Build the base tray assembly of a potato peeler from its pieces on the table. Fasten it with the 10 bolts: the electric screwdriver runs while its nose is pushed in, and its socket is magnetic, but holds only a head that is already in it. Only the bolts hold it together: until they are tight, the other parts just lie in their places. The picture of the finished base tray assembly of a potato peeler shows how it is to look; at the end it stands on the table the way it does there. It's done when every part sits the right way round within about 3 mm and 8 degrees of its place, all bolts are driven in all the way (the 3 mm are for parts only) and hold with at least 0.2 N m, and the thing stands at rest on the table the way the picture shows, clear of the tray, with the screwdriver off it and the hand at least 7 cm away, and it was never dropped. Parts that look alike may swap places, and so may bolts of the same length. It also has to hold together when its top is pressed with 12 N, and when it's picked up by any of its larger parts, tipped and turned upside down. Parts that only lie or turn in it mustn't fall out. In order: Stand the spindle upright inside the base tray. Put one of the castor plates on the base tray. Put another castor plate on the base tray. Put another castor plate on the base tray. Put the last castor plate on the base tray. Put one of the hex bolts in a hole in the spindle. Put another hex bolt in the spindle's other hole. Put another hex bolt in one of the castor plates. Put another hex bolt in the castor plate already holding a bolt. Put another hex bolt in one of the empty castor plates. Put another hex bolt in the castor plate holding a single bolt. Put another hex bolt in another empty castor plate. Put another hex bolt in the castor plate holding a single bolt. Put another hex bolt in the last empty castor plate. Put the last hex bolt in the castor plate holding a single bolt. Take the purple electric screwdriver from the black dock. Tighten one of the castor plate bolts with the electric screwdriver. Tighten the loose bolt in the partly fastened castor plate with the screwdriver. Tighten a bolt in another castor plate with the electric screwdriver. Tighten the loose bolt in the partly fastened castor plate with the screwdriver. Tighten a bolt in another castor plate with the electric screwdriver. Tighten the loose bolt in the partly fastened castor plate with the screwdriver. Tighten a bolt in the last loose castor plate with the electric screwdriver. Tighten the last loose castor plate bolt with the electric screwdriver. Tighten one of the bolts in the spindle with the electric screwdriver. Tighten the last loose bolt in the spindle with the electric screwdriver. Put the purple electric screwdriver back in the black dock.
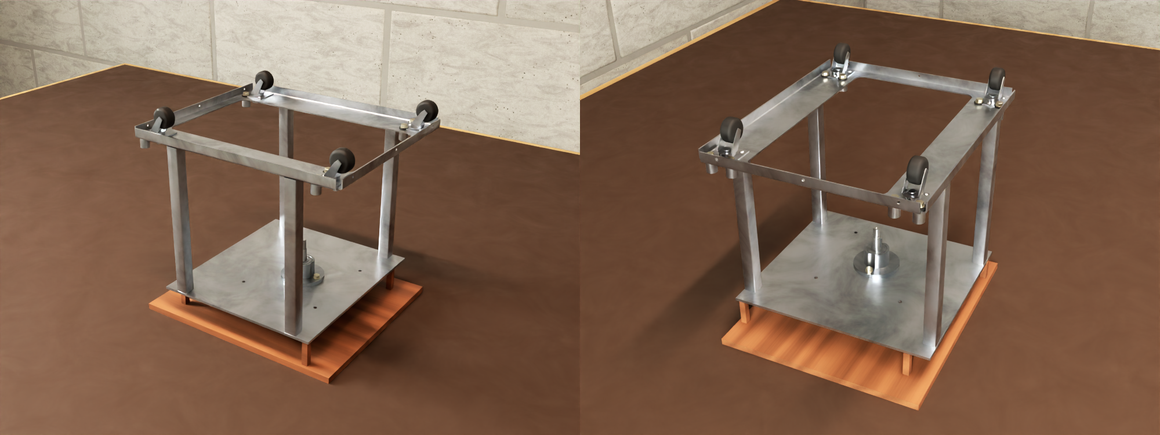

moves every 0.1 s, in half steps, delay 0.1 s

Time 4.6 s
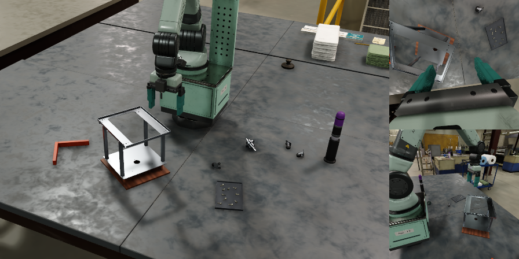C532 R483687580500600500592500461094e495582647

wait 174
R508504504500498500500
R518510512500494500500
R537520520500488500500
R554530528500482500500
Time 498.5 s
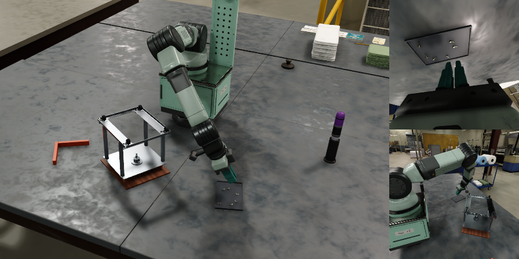C532 R543742559546588510502488599010e482640605

R523530491489480495500
R511516495493490497500
hold
hold
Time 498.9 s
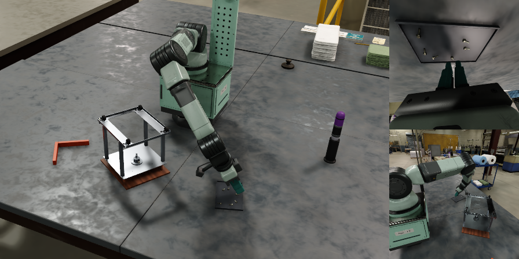C532 R550751557549587510481499598010e484650603

hold
hold
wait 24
R499504498499498498500
R499508498
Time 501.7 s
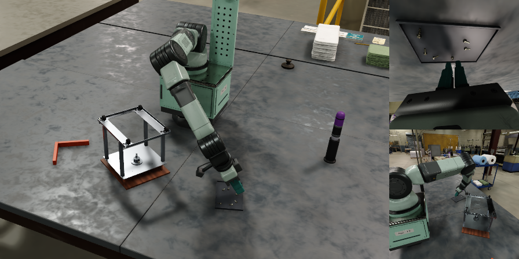C532 R550751557549587510481499598010e484650603

R497512500
R501510502
R500508500
R500504500
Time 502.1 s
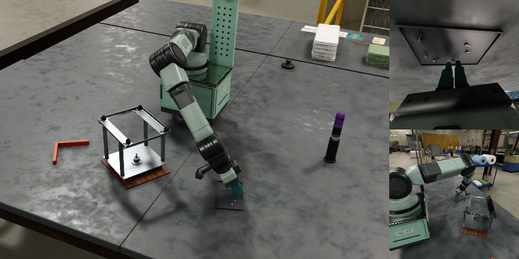C532 R550753556549587510480500598010e484651602

R500504500
hold
R500502500
R500502500500500500497
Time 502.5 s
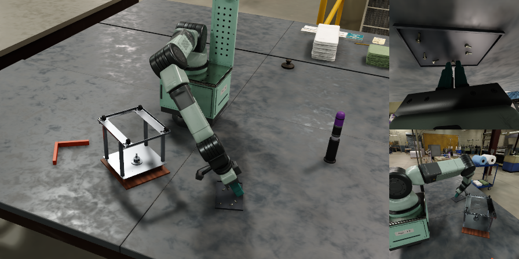C532 R550754557549587510480500598010e484652602

R500502500500500500507
hold
R500500500500500500497
hold
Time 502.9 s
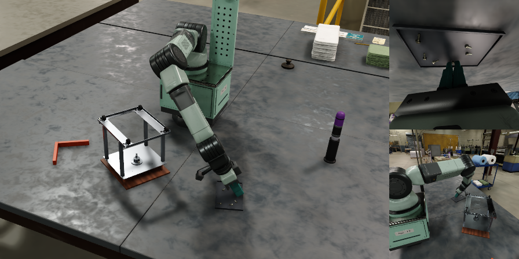C532 R550754557549587510480500598007e484652602

hold
R500500500500500500507
hold
hold
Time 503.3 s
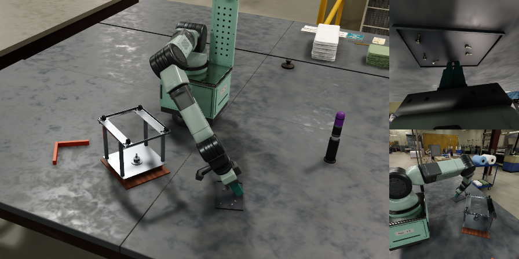C532 R550755557549587510480500598006e484652602

hold
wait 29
R500496500
R500492500500502503500
R504488502501504512500
